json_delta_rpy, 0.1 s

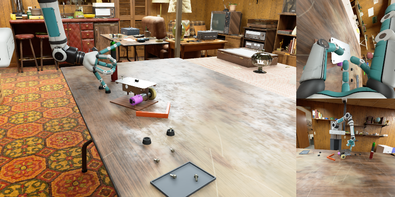R 566 285 155, 90 -31 -29, -25 -94 23, 26, tips 0 -21 133, 113 -36 129, 12 17 132, -12 17 133, -111 -36 131. Base. Camera 230 -858 437, 38 86 -35, 92 -40 0

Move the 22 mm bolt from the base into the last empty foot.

{"arm": {"position": {"x": 2.8, "y": 0.6, "z": -2.3}, "rotation": {"roll": 6.1, "pitch": 1.2, "yaw": -7.3}}}
